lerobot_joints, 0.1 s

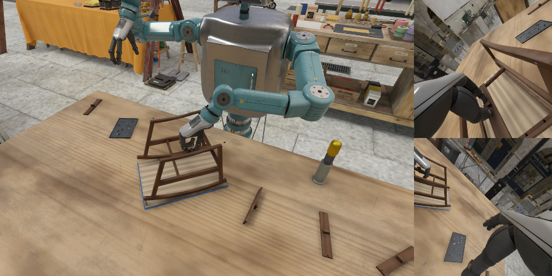R joints 16 79 39 133 87 -100 36, 381 -388 315, 0 0 -100, 100 0 0, 96, tips 15 -12 123, 21 106 124, 4 106 125. L joints 87 25 -81 96 60 -62 29, 561 12 123, 1 1 -100, -73 69 0, 9, tips 15 -30 125, 15 -64 126, 6 -44 72. Torso joints 230. Base. Camera 1070 326 678, -68 -34 -65, -45 89 1
{"right_j1.pos": 15.6, "right_j2.pos": 78.7, "right_j3.pos": 38.7, "right_j4.pos": 132.7, "right_j5.pos": 86.7, "right_j6.pos": -100.5, "right_j7.pos": 35.7, "right_grip.pos": 100, "right_thumb_x.pos": 15.0, "right_thumb_y.pos": -11.9, "right_thumb_z.pos": 123.1, "right_index_x.pos": 21.2, "right_index_y.pos": 105.6, "right_index_z.pos": 124.3, "right_middle_x.pos": 4.0, "right_middle_y.pos": 106.1, "right_middle_z.pos": 125.3, "left_j1.pos": 87.0, "left_j2.pos": 25.2, "left_j3.pos": -80.5, "left_j4.pos": 95.7, "left_j5.pos": 59.7, "left_j6.pos": -61.6, "left_j7.pos": 29.3, "left_grip.pos": 9, "left_thumb_x.pos": 15.4, "left_thumb_y.pos": -30.2, "left_thumb_z.pos": 124.7, "left_index_x.pos": 15.4, "left_index_y.pos": -63.6, "left_index_z.pos": 125.8, "left_middle_x.pos": 6.2, "left_middle_y.pos": -44.1, "left_middle_z.pos": 72.1, "t1.pos": 230.2, "forward.pos": 0.0, "left.pos": 0.0, "turn_left.pos": 0.0}

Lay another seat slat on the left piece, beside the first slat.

{"right_j1.pos": 15.6, "right_j2.pos": 78.7, "right_j3.pos": 38.7, "right_j4.pos": 132.7, "right_j5.pos": 86.7, "right_j6.pos": -100.5, "right_j7.pos": 35.7, "right_grip.pos": 100, "right_thumb_x.pos": 15.0, "right_thumb_y.pos": -11.9, "right_thumb_z.pos": 123.1, "right_index_x.pos": 21.2, "right_index_y.pos": 105.6, "right_index_z.pos": 124.3, "right_middle_x.pos": 4.0, "right_middle_y.pos": 106.1, "right_middle_z.pos": 125.3, "left_j1.pos": 87.0, "left_j2.pos": 25.2, "left_j3.pos": -80.5, "left_j4.pos": 95.7, "left_j5.pos": 59.7, "left_j6.pos": -61.6, "left_j7.pos": 29.3, "left_grip.pos": 11, "left_thumb_x.pos": 15.5, "left_thumb_y.pos": -28.5, "left_thumb_z.pos": 124.7, "left_index_x.pos": 15.4, "left_index_y.pos": -65.4, "left_index_z.pos": 125.9, "left_middle_x.pos": 6.2, "left_middle_y.pos": -43.3, "left_middle_z.pos": 73.9, "t1.pos": 230.2, "forward.pos": 0.0, "left.pos": 0.0, "turn_left.pos": 0.0}
